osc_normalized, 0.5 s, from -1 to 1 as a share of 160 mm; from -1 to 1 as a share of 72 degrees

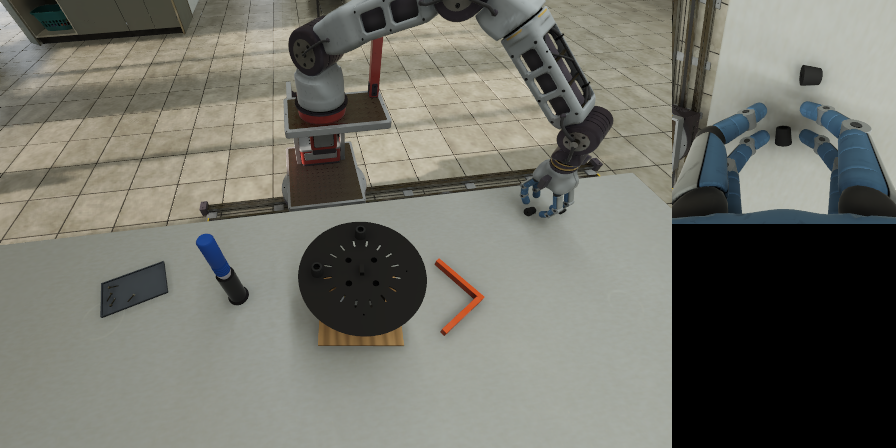R 744 556 34, -6 17 -98, 94 35 0, 36, tips 18 -26 147, 18 26 147, -18 26 146, -18 -26 147. Base. Camera 1235 -56 672, -62 6 -78, 13 99 -3

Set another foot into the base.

[0.003, 0.008, 0.003, -0.089, -0.032, 0.002, 0.43, 0.000, 0.000, 0.000, 0.000, 0.000, 0.000, 0.000, 0.000, 0.000, 0.000, 0.000, 0.000, 0.000, 0.000, 0.000]
